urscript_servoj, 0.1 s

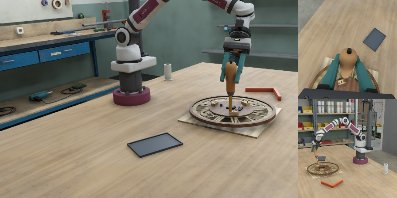R joints -11 45 75 -65 80 -99, 510 -53 180, 11 -61 -79, -96 -26 6, 34. Camera 939 -892 428, -65 69 -31, 74 67 -6
servoj([-0.1950, 0.7812, 1.3016, -1.1327, 1.3984, -1.7269])
rq_move(145)

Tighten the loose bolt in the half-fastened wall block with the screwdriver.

servoj([-0.1926, 0.7674, 1.2927, -1.1332, 1.4159, -1.7493])
rq_move(254)
